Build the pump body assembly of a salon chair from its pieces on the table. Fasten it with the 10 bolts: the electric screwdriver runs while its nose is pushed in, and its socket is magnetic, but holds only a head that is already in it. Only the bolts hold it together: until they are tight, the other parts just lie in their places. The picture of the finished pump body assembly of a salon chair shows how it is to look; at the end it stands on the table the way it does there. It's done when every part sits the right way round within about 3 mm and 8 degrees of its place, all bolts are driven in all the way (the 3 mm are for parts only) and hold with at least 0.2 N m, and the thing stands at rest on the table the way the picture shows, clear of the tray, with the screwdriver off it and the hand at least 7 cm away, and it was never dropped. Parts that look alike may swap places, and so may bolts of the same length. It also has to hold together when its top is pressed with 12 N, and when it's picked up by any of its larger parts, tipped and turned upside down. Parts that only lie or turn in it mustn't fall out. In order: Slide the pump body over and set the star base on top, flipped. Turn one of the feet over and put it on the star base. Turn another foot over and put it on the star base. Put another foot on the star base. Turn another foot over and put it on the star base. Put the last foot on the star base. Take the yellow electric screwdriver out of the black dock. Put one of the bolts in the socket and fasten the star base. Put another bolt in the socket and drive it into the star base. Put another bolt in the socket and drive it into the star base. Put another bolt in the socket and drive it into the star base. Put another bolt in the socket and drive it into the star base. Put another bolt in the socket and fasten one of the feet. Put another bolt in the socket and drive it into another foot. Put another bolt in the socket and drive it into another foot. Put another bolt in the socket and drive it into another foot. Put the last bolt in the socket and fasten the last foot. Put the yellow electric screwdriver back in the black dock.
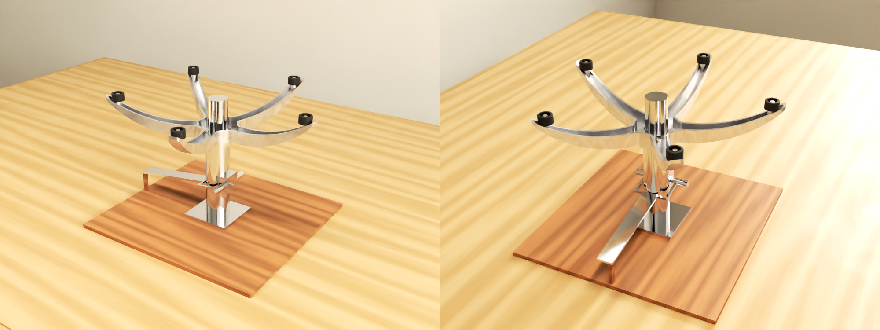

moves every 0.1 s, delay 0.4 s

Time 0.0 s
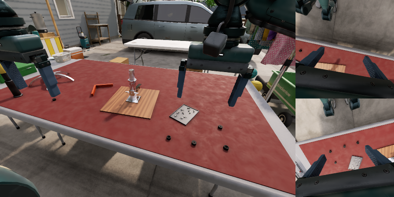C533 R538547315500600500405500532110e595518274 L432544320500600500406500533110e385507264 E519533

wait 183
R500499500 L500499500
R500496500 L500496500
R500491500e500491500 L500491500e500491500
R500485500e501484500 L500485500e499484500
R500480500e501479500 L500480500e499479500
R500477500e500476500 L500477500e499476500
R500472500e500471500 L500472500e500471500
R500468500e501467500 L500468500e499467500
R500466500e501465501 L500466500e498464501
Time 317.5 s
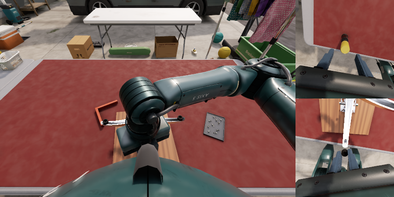C548 R500596282501600500592499539018e570551308 L326583298500600500600500499060e368540237 E500547

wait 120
R499501502
R499502504
R499503507
R498505510
R499508510
R500510508
R501509506
R501508503
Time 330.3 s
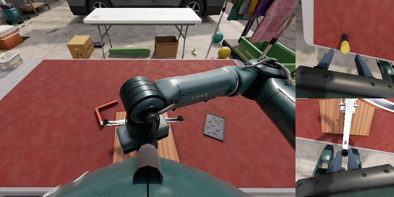C548 R500597284501600500592499539018e570551308 L326583298500600500600500499060e368540237 E500547

R500506500
R500503499
R500501500
R500501500500500500514
R500500500500500500509
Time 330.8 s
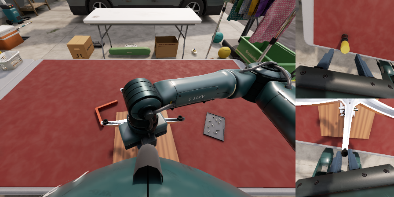C548 R500601288501600500592499539018e572553308 L326583298500600500600500499060e368540237 E500547

R500500500
hold
hold
hold
hold
hold
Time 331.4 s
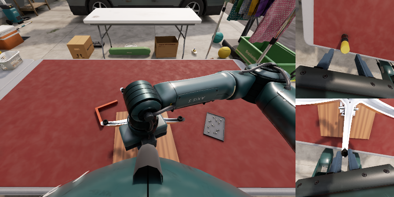C548 R500602287501600500592499539021e572554308 L326583298500600500600500499060e368540237 E500547

R500500500500500500540
R500498500500500500540
R500495500500500500540
R501491501500500500540
R503488502500499500540
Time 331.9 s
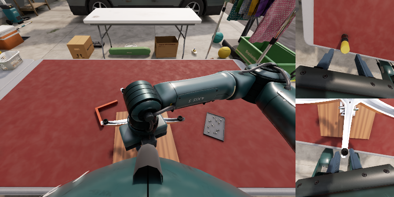C548 R500602287501600500592499539027e572554308 L326583298500600500600500499060e368540237 E500547

R509487505500498500540
R516487509500496500540
R525489514500494500535
R532492518500492500500
R539496522500490500500
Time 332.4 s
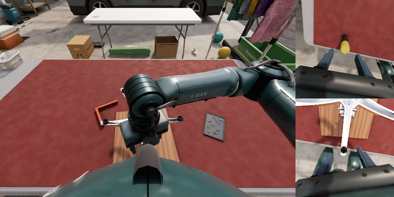C548 R501598288501600500592500540070e572552308 L326583298500600500600500499060e368540237 E500547

R544499525500488500500
R547501526500488500500
R547501526500488499500
R547500526500488499500
R547501526500488500500
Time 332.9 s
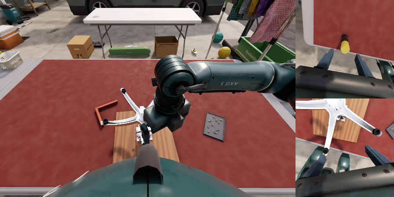C548 R517594297500600500585500553110e589549304 L326583298500600500600500499060e368540237 E500547

R546505526500488500500
R544509526501487499500
R542515525501487499500
R540521524500488500500
R539528523500488500500
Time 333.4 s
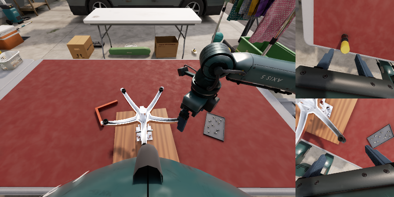C548 R542594310500600499572501570110e612548289 L326583298501600500600500499060e368540237 E500547

R537532522500488500500
R536535521500488500500
R535535520501488500500
R534534519501488500500
R532532518501488500500e501504497
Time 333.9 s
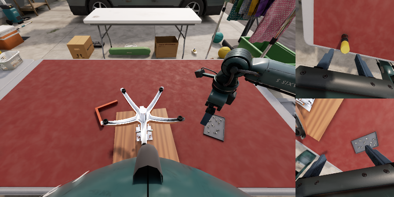C548 R563605323500600499554501584110e622550277 L326583298500600500600500499060e368540237 E500547

R528529515500490500500
R524523512501492500500
R518517508501494499500
R512511506501496499500
R506505504500498500500
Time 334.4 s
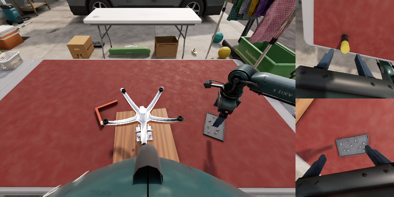C548 R581623333500600499535501594110e624554273 L326583298500600500600500499060e368540237 E500547

R502502502
hold
hold
hold
hold
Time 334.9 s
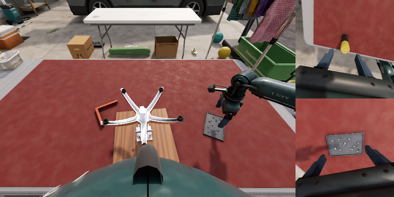C548 R589630336500600500527500596110e624555273 L326583298500600500600500499060e368540237 E500547

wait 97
L500500500500500500492
L500503499
L500506499
L501511498
L502515498500500500494
L501520497
L501524497
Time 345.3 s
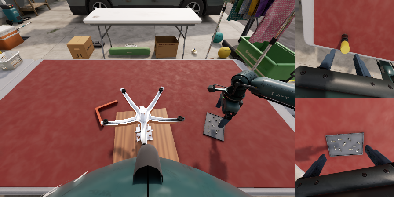C548 R588630336500600500527500596110e624556273 L326584298500600500600500499052e368540236 E500547

L500528497
L500530498
L500530498
L501528499500500500496
L501524500
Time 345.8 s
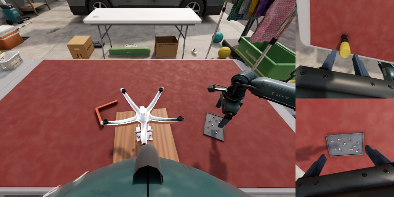C548 R588630336500600500527500596110e624556273 L326594297500600500600500499046e368542234 E500547

L500519501
L500512500
L500506499
hold
hold
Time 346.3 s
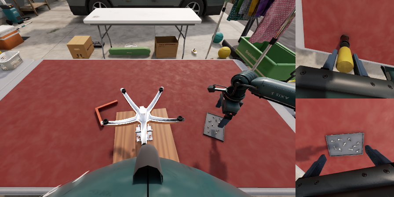C548 R588630336500600500527500596110e624556273 L327609296501600500600499499042e368542234 E500547

L500500500500501500460
L500500500500500500460
L500500500500500500462
hold
hold
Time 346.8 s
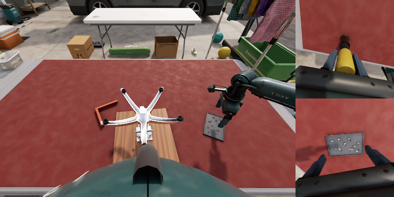C548 R588630336500600500527500596110e624556273 L327611296501600500600499499042e368542234 E500547

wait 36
R500501500500499500460 L500499500
R501503498500498500460 L500495500
R503506496500496500460 L500490501
R506511494500493500460 L500483501
R507515492500490500460 L500477501
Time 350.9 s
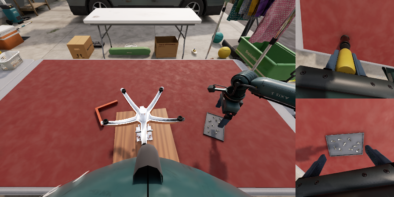C548 R588630336500600500527500596109e624556273 L327611296500600500600500499034e368542234 E500547

R508519490500487500460 L499471500
R509521489500486500460 L499467500
R509520489500488500460 L500464500
R508517491500490500460 L501463501
R505513494500493500467 L501462502
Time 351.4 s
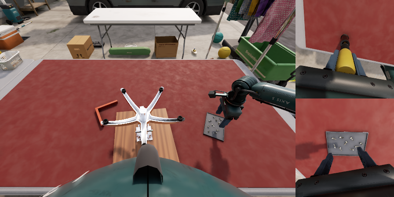C548 R591635334500600500515500599064e625556271 L326604296501600500600499499034e368542234 E500547

R503508496500495500500 L502464503
L505466503
R501501499 L509469502
L518472504
L527476505
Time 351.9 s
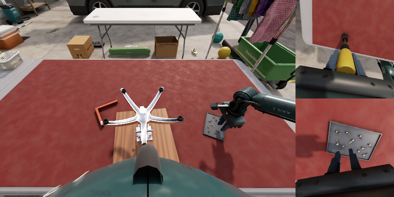C548 R594644329500600499497501600019e626559268 L326585297500600500600500499034e368541234 E500547

L537482507
L544487509
L548490510
L550491510
L550493510
